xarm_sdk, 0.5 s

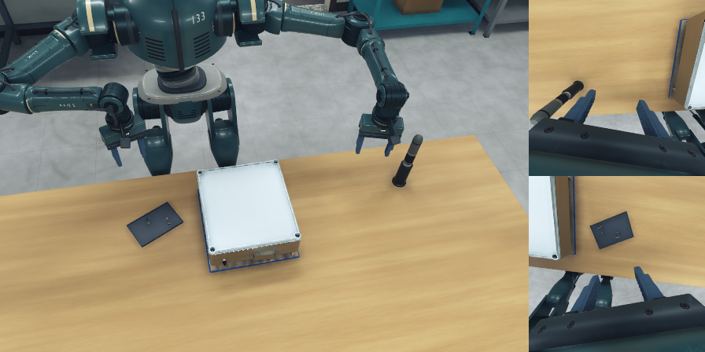R 340 -174 1006, 5 0 -100, 35 -94 1, 60. L 444 508 1015, 0 0 -100, -30 -96 0, 73. Base. Camera 1211 -20 1978, -60 16 -79, 21 98 4
right.set_servo_cartesian([340.5, -174.4, 1005.6, 179.2, -2.8, 20.4])
right.set_gripper_position(464)
left.set_servo_cartesian([443.8, 508.1, 1015.4, -179.9, -0.2, -17.2])
left.set_gripper_position(564)
base.move(0.0, 0.0, 0.0)

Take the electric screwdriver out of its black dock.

right.set_servo_cartesian([325.5, -214.2, 1023.6, 179.8, 0.2, 25.2])
left.set_servo_cartesian([412.5, 620.3, 1016.4, -179.5, 0.0, -25.1])
left.set_gripper_position(541)
base.move(0.0, -0.1, 0.0)
